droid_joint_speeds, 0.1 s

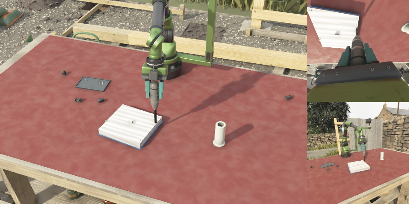R joints -14 18 2 98 -18 61 -12, 442 118 178, 21 4 -98, -21 98 0, 40. Camera 1655 613 1116, -74 -31 -60, -37 93 -2

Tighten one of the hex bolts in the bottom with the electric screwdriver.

[0.00, 0.00, 0.00, 0.00, 0.00, 0.00, 0.00, 0.68]
